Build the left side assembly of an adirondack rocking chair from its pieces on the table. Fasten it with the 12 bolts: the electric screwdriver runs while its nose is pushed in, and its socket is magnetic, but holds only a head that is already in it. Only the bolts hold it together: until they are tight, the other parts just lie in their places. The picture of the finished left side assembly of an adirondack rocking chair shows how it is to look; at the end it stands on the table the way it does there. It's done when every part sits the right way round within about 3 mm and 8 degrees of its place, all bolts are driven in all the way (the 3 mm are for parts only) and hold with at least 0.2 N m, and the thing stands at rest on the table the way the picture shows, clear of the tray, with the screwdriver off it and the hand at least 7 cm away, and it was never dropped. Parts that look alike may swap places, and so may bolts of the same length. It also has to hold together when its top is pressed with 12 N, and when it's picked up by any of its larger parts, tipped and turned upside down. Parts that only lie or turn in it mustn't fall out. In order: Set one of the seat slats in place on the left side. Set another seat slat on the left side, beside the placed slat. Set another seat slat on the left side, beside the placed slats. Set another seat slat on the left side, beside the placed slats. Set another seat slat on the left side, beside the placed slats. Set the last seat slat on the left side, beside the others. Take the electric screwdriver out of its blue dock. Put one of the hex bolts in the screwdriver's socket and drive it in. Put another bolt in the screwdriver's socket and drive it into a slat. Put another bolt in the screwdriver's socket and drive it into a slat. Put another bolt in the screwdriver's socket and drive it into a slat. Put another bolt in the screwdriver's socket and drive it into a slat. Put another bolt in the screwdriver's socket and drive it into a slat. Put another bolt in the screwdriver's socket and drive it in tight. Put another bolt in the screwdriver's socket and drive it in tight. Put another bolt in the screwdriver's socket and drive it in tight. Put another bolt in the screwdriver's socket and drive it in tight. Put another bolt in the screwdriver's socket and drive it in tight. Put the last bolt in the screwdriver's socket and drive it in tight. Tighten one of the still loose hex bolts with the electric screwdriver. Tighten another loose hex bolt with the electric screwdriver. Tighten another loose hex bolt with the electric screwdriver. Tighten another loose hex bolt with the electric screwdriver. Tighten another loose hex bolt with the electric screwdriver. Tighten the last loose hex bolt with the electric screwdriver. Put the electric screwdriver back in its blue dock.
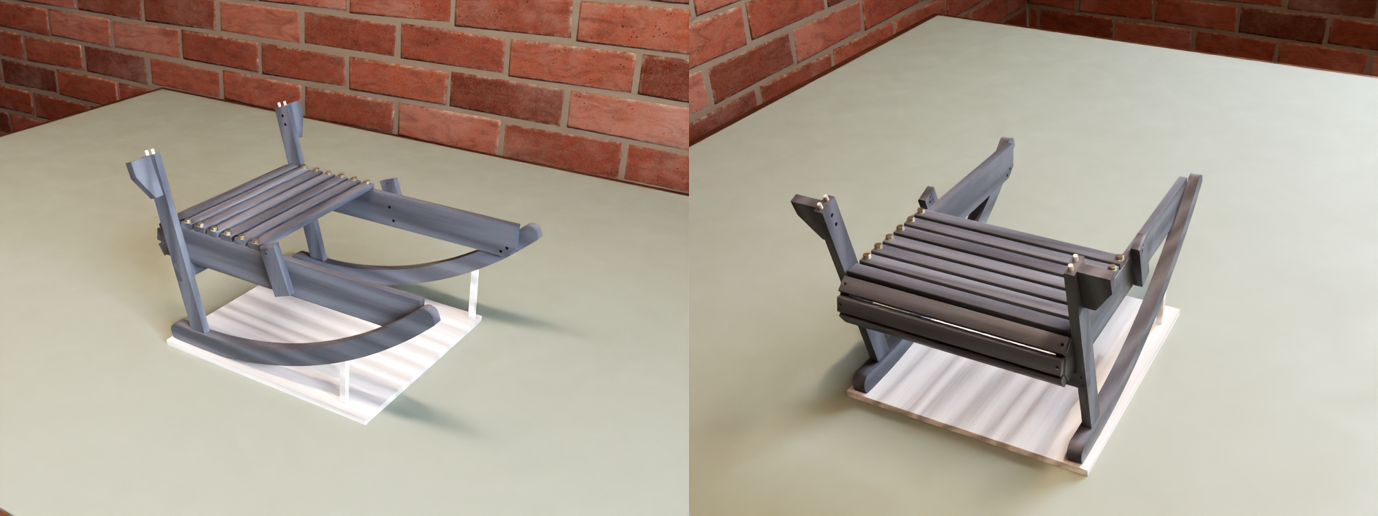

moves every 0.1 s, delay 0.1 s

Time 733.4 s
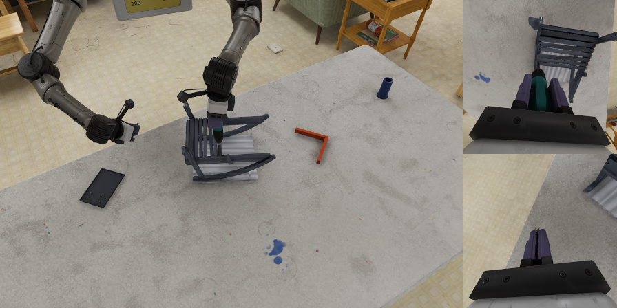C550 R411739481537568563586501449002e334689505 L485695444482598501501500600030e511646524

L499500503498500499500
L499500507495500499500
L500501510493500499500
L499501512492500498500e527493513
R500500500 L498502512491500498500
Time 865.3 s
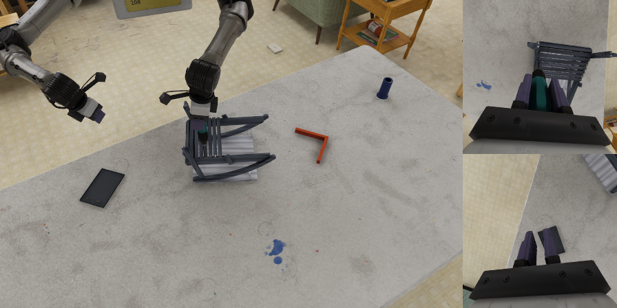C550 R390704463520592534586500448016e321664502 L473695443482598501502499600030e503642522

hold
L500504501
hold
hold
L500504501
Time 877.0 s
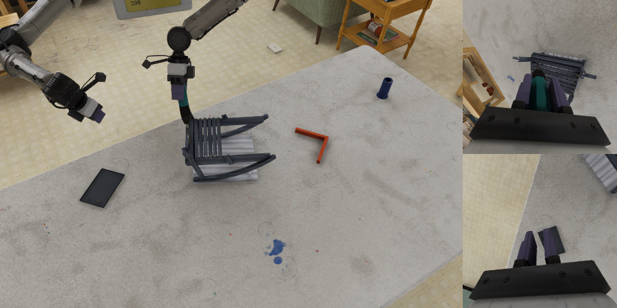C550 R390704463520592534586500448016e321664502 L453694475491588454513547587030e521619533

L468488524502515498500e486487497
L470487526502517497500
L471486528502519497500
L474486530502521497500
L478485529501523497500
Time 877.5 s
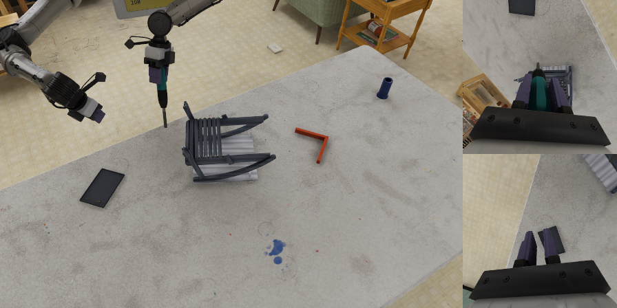C550 R390704463520592534586500448016e321664502 L435687490482591462542542580030e515613533

L481485529501525497500
L483486529501527496500e497491504
L486488526501525497500
L488490521501521498500
L492493515500515498500
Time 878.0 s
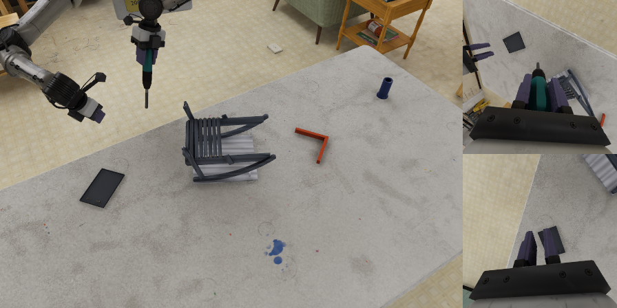C550 R390704463520592534586500448016e321664502 L426681504473593474574537556030e514609534

L495495510500510498500
L498497505500506499500
hold
L500499500
hold
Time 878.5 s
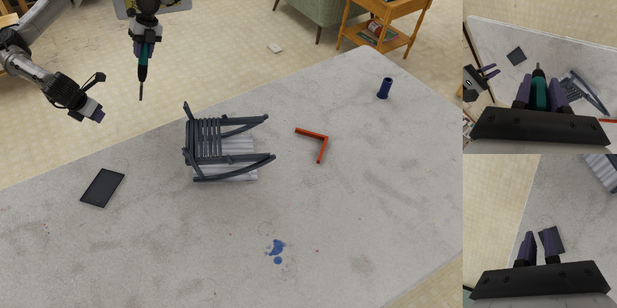C550 R390704463520592534586500448016e321664502 L424679509471594480584535542030e513609534

hold
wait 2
B505501500
B518505501
L501499498 B532509502
R504498495 B539510502
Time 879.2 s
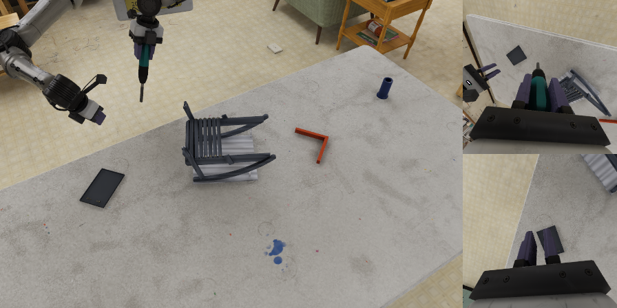C550 R394705457520592534586500449016e325664496 L427679504471594480584535542030e517609528

B535509501
B521506501
R498502504500500500500
hold
hold
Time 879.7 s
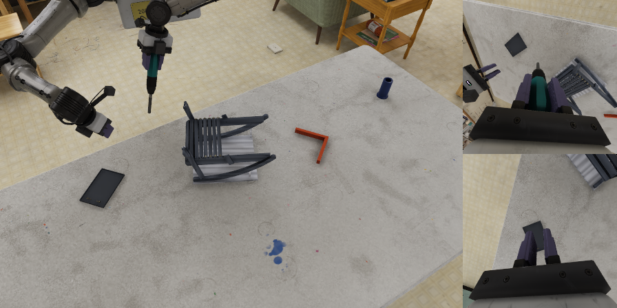C550 R400704448520592534586500449016e331664486 L433679494471594479584535542030e523609519

hold
hold
hold
hold
hold
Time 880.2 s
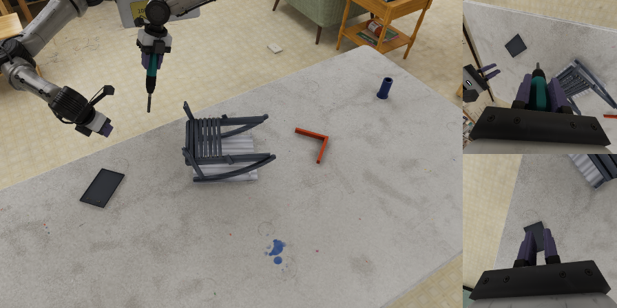C550 R400704448520592534586500449016e330664487 L433679494471594479584535542030e522609519

hold
hold
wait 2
R500500499500500500497
R499503498500503501500
R498508495500506503500
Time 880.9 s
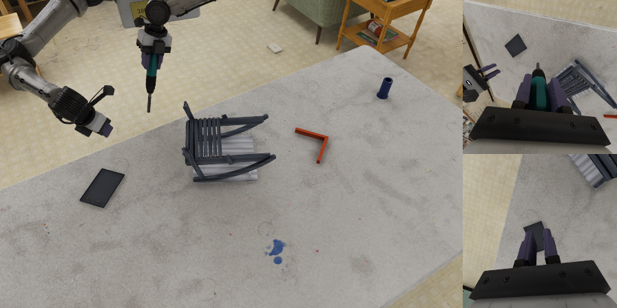C550 R400705447520592534585500448016e330665487 L433679494471594479584535542030e522609519

R497514491500511506500 L499499501
R496520488499517508497 L499498501
R493527484499522510500 L499498500
R490533481498526512497 L498499500
R488534480497528513500 L499500500499500501500
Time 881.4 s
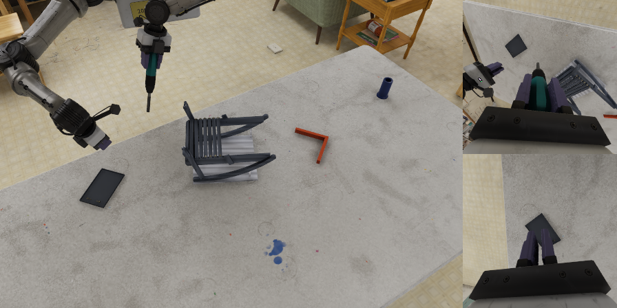C550 R396717440516595526561512422004e333668486 L432679494471594479584535542030e522609519

R485535480497529514504
R483537480496529514500
R483537480495529514500e509508498 L500499500
R480536481494530514500
R478535482493530513500
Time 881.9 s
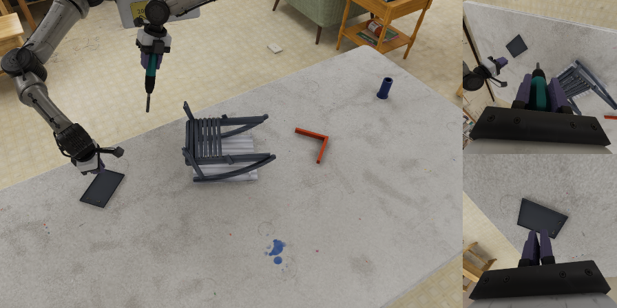C550 R387737429501599514506514401006e338673485 L432679495471593479583536542030e522610519

R479536485492527512500
R482535488493523511500
R485532492494518509500
R489527494495512506500
R493519497497507503500
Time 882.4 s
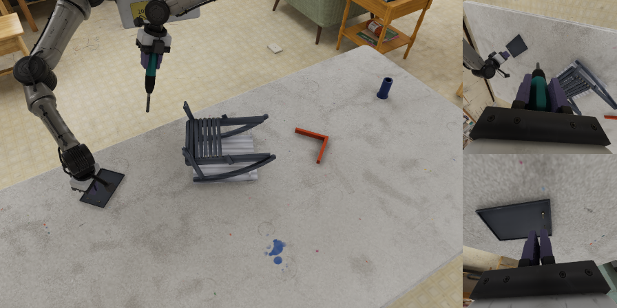C550 R378755424487599505466500406006e343681486 L432679495471593479583536542030e522609519

R497512499
R499506499
hold
R501500500500500501500
hold
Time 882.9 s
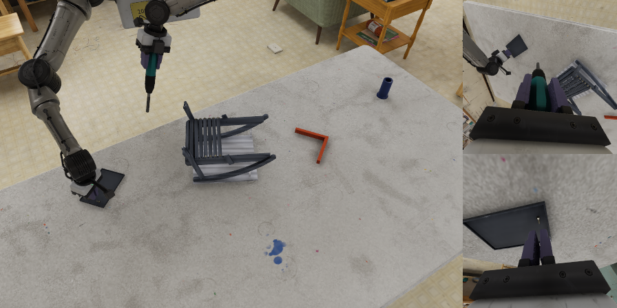C550 R377758423486599504464499407006e344682486 L432679495471593479583536542030e522609519

R500499500500500500500
hold
hold
hold
hold
hold
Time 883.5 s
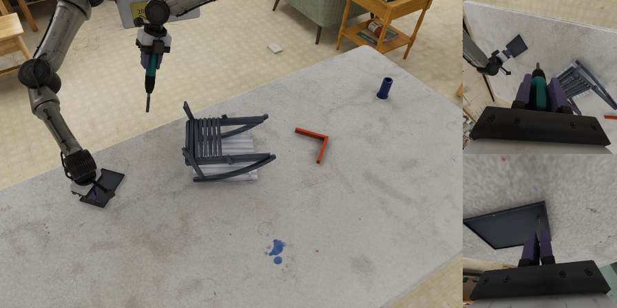C550 R377758424486599504464499407006e344682486 L432679495471593479583536542030e522610519

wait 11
R501502499500501500500
R501504499500503500500e505499499
R501507499500506500500
R501509499500507500500
R501511500500506500500
R501509500500504500500
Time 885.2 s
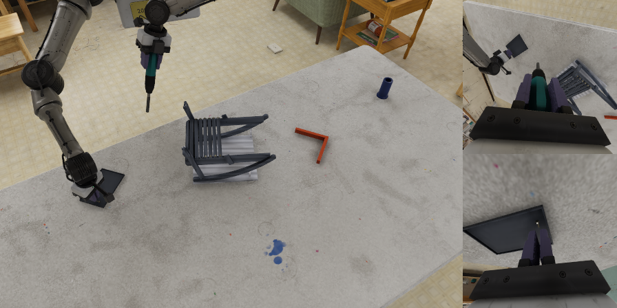C550 R378761423486599506457499410006e347683485 L432679494471593479583536542030e522609519

R501507500
R500505500500501500500
R500503500
R500502499
R500501499
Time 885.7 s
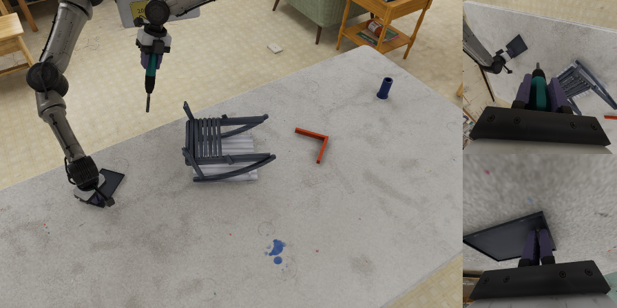C550 R378765423487599506453500412006e350685486 L432679495471593479583536542030e522609519

hold
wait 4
R500500500500500500497
hold
hold
hold
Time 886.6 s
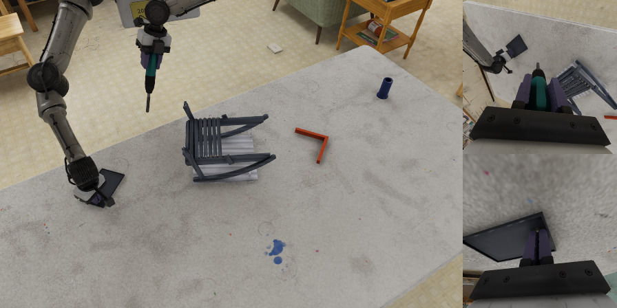C550 R378765423487599506453500412002e350685486 L432679495471593479583536542030e522609519

hold
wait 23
L500500499500501500500
R500498500 L499504498499503499500
R500495500 L498509496498505497500
R501488501500499499500 L496515494498508497500
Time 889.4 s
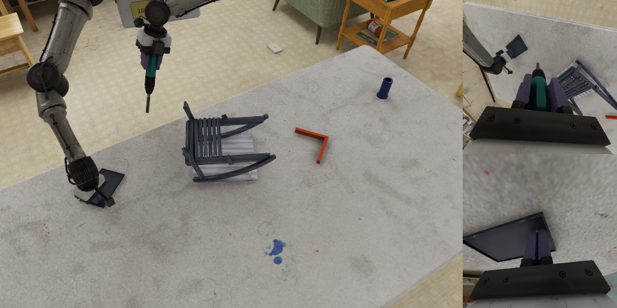C550 R378764423487599506453499412002e349685486 L432681494471593479585535539030e521610518

R503480503500497498500 L496520493498509497500
R506473507501493495500 L496523492497509496500
R512469511503489491500 L495521492497508496500
R517467516504484488500e477485503 L496515494499505498500
R522468521505479485500 L498509497500503499500
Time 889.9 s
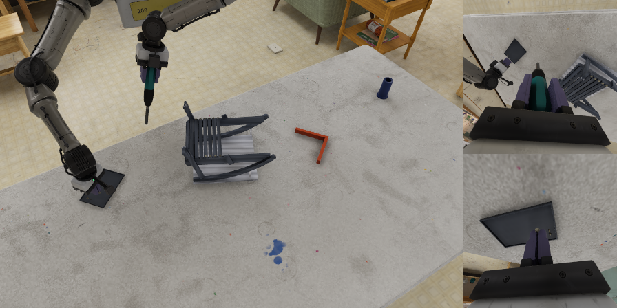C550 R382751427496600507466506406002e338678487 L429692490474594480592530524030e516618513

R525473526506476483500 L500503498
R527477528506475481500 L501500499499500500500
R528481528506475480500 L501499500
R529484527506475481500
R528488527506474481500
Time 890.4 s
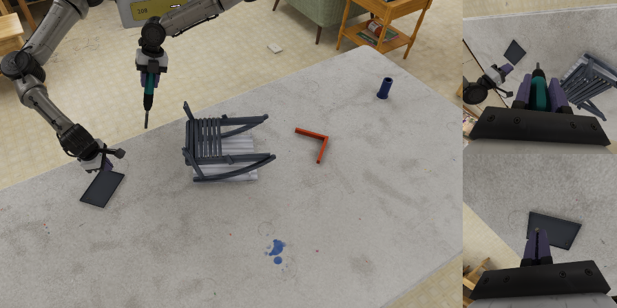C550 R396738441522595521514518403002e332678490 L429694489474595480593530523030e516618513

R527491527506474481500
R525495528506475481500
R525498527506475481500e509510500
R525502528506475481500
R524505526505477483500
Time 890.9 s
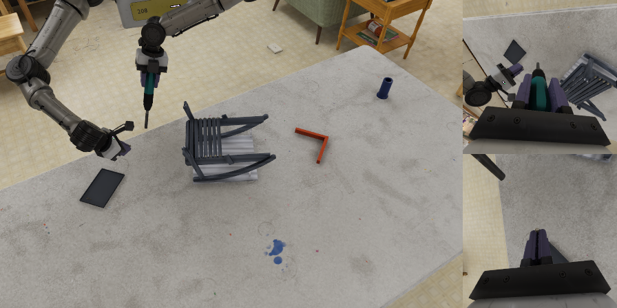C550 R410735456537581546564513424002e336684490 L429694490474595480593530523030e516618513

R519507523504481486500
R514507518504485488500
R509507512503489492500
R506505507501494496500
R503502503501497498500
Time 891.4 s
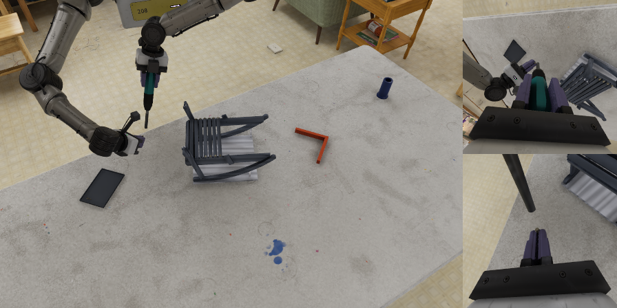C550 R418738466538569562585501447002e342690491 L429694489474595480593530523030e516618513

hold
hold
hold
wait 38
L499501498
L498504496
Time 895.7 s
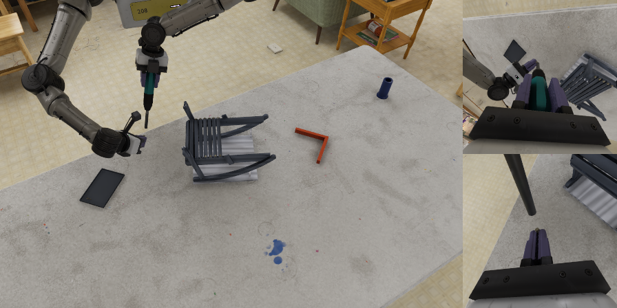C550 R419739467538568563586500449002e342690491 L429694489474595480593530523030e516619513

L497507495e494503497
L497508495
L497507495
L497506495
L498504497
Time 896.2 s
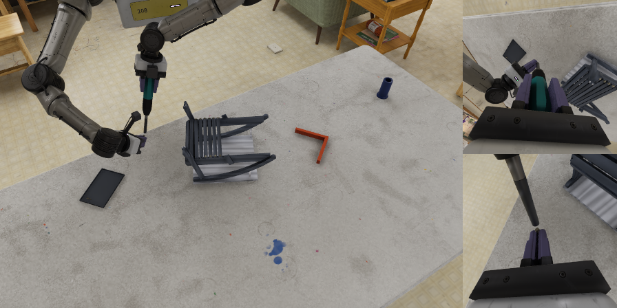C550 R419739467537568563586500449002e342690491 L428698487474595480593530523030e513621511

L499502498
L500500498
hold
hold
hold
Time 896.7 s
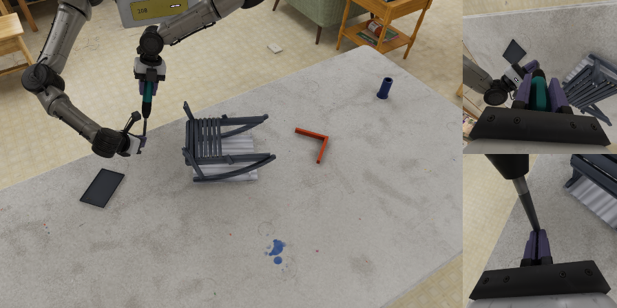C550 R419739467537568563586500449002e342690491 L427699486474595480593530523030e513622511

hold
L500500500
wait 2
L500499499
hold
L500499499
L500499499
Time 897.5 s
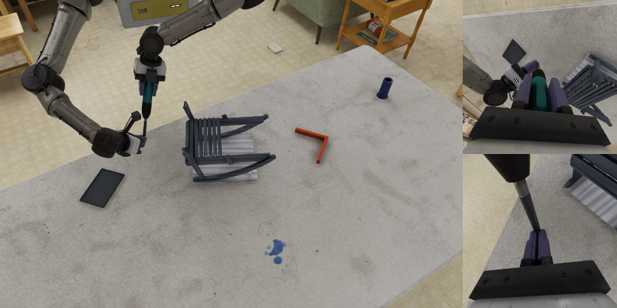C550 R419739467538568563586500449002e342690491 L427699486474595480593530523030e513622511

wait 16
R500500500500500500514
hold
hold
hold
hold
hold
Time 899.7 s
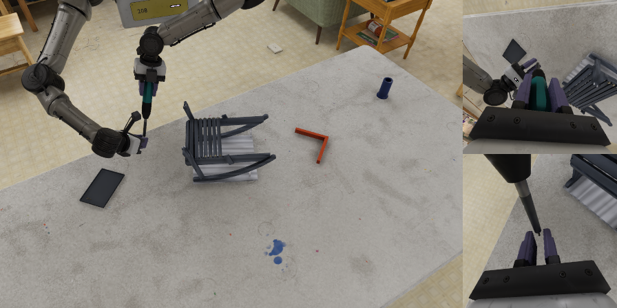C550 R419739467538568563586500449016e342690491 L427699485474595480593530523030e512622511

hold
hold
hold
hold
hold
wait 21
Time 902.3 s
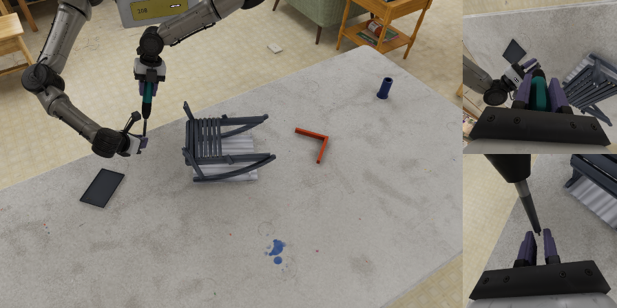C550 R419739467538568563586500449016e342690491 L427699485474595480593530523030e512622511

L501499500
R499500499 L501497501
R498498496499500500500 L502495501
R494496491498498500500 L502492502500499500500
R490495487497496499497 L502490502501496500500
R488496484496492498500 L502488500502490500500
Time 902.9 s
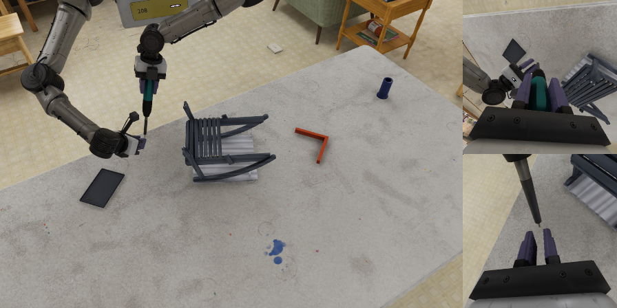C550 R416737463536569562587499451016e342689490 L428697486475595480592530526030e513620511

R485498482493487497500 L503487496503485500500
R481502480489481495500 L505488490505480500500
R478505478486476493497 L508489484506475500500e496491502
R477507479485474493497 L514488478507472500500
R478508481484474494497 L521487472508471501500
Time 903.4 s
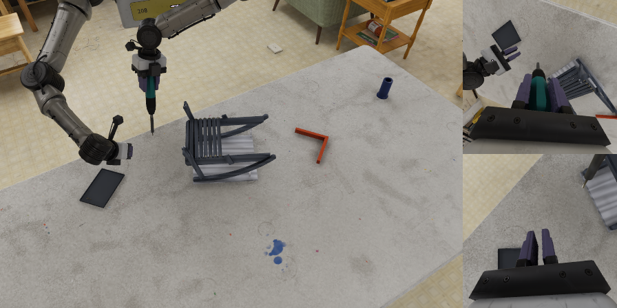C550 R405739452521579558598483488010e345685487 L432691480484597482574524563030e512616513

R480508481484475493500 L527487468509472502500
R480509481485474493500e495492498 L531488467509474502500
R478510480484472493500 L534490467508476502500
R478509479483472493500 L536490466508477502500e510504502
R480509480484473493500 L538489467508479503500
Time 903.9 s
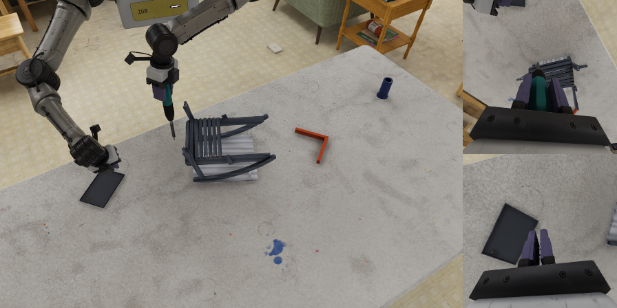C550 R394744441507592538587475543007e342682487 L449685462486599493533512593030e519619514

R481510481485474493500 L538491468507481503500
R481510482485474493500 L536497472507484502500
R480509481484474493500 L530502477506486502500
R480509480484473492500 L522506483504490502500
R482510480484474493500 L515508489502494501500
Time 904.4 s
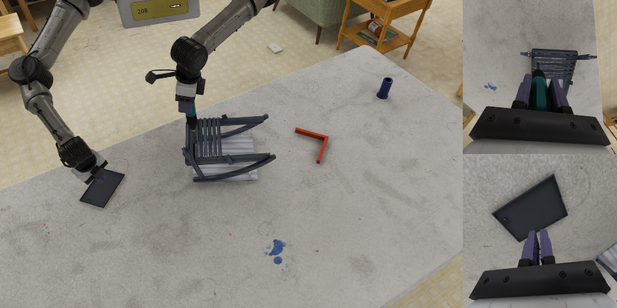C550 R383749431507599514550485585007e335682490 L467684448482598501505500600030e522625513

R484512483486477494500 L508508494501497500500
R487514487489481495500 L503507498
R491515490492486496500
R494514493494491497500
R497511496 L501498499501500500500
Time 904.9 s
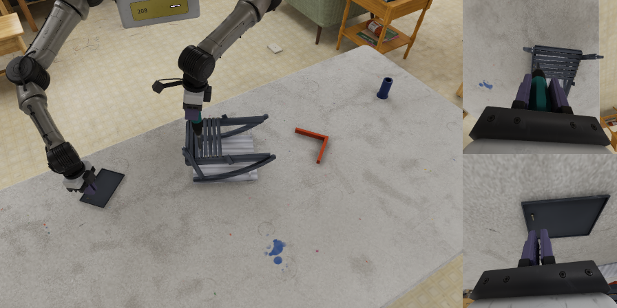C550 R377756424514599498519499598007e332685492 L469687446482598501502499600030e522627513

R499507499499499500500
L500499500
R500501500
L500499500
hold
hold
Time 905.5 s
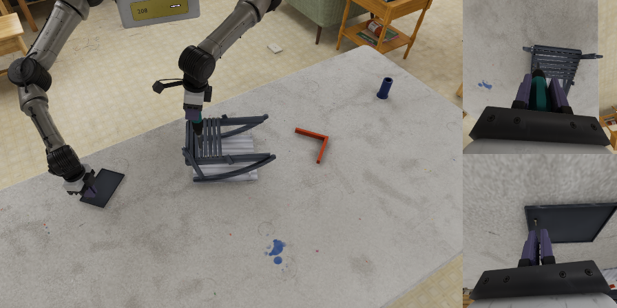C550 R377758424514599497518500598007e332685493 L469687446482598502502498600030e522628513

hold
hold
hold
hold
hold
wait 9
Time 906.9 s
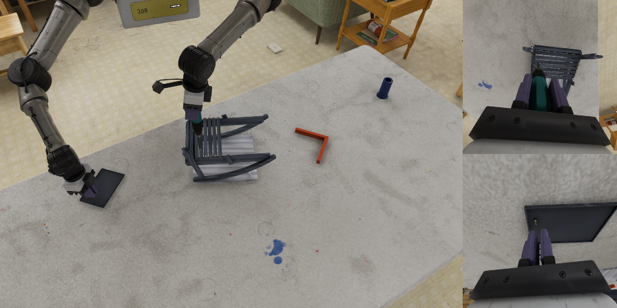C550 R377758424514599497518500598007e332685493 L469687446482598502502498600030e522628513

hold
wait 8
R500501499500501500500 L500500498
R501503499500503500500 L500502496
R501506498500505500500e503500499 L501504494
R500509498500508500500 L502505492
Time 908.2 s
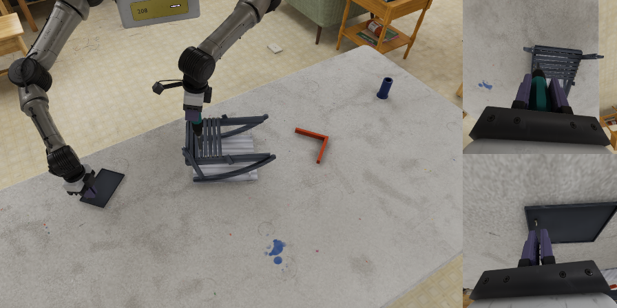C550 R377759423514599497521500598007e333686492 L469688445482598502502498600030e521629512

R500510497500508500500 L501506492
R500510498499506500500 L500505494
R500507499499504500500 L499504497
R500505499 L500503499
R501504499500500500500
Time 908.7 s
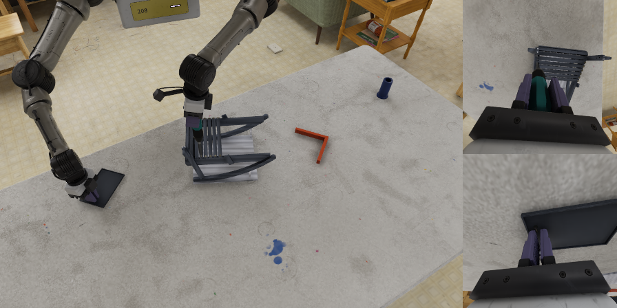C550 R377764423513599495532501595007e335688492 L469692442482598502502498600030e519631511

R501503500 L501502500
hold
L500502500
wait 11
R500501500500500500497 L500501500
L500500500
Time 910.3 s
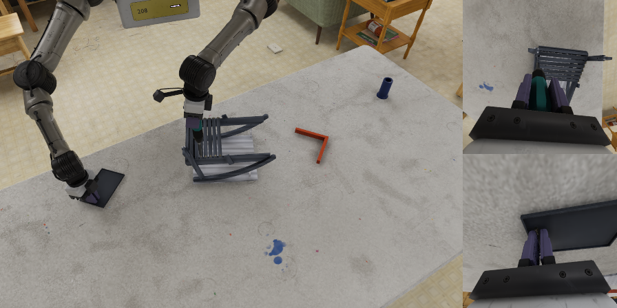C550 R377765422513599495532501595007e336688492 L469692442482598502502498600030e519632511

L500498500
R500501500500500500507 L500497501
R500501500500500500497
L501498500
L501499500
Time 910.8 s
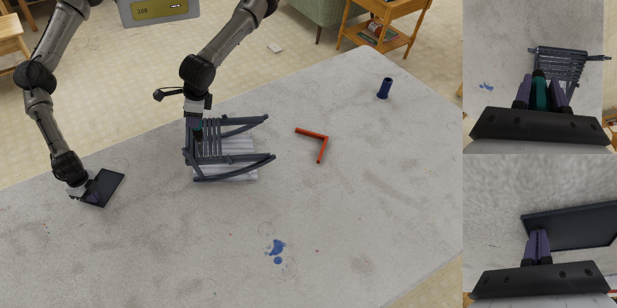C550 R377765422513599495532501595002e336688492 L469691442482598502502498600030e519631511

R500501500500500500507 L501501500
L500502500
L500501500
L500500500
L500500500
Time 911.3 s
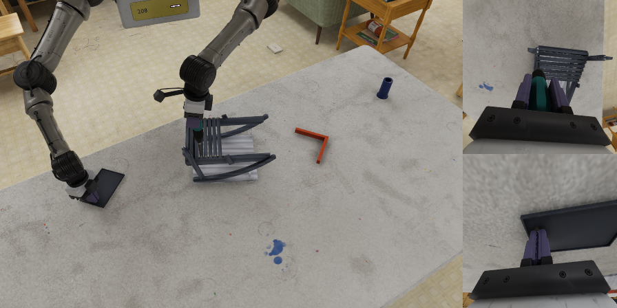C550 R377765422513599495532500595002e336688492 L470692442482598502502499600030e520632511

hold
hold
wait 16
L499499500
hold
L499500500
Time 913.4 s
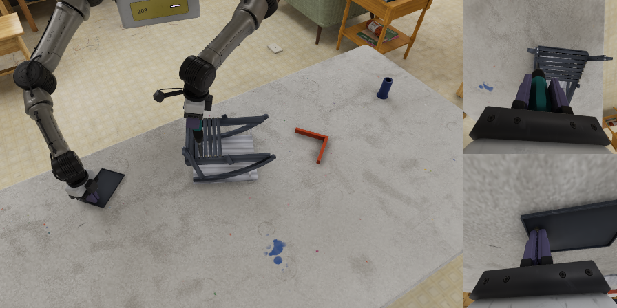C550 R377765422513599495532501595002e336688492 L469692442482598502502498600030e519632511

L500501500
L500502501
L500502501
L500501500
L500501499
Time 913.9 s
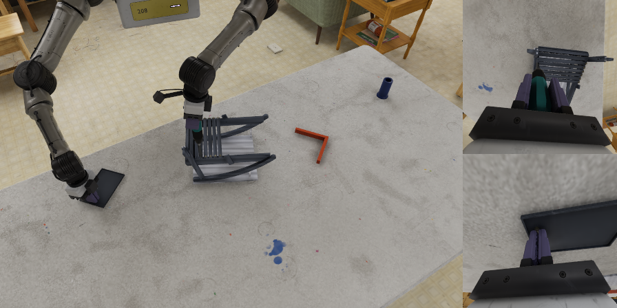C550 R377765422513599495532501595002e336688492 L469693443482598502502499600030e519632511

hold
hold
L500499501
hold
hold
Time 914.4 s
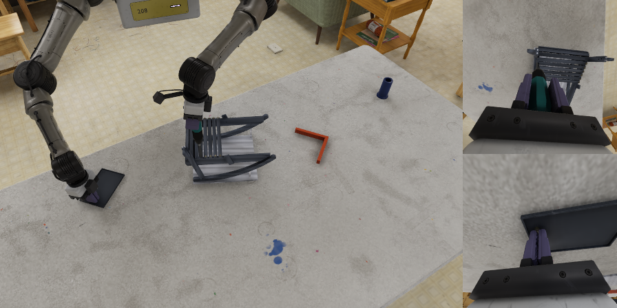C550 R377765422513599495532500595002e336688492 L469693443482598502502499600030e519632511

hold
hold
hold
hold
hold
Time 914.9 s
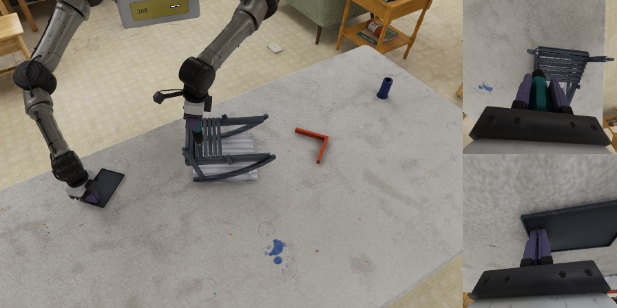C550 R377765422513599495532500595002e336688492 L469693443482598502502499600030e519632511

hold
hold
hold
hold
hold
hold
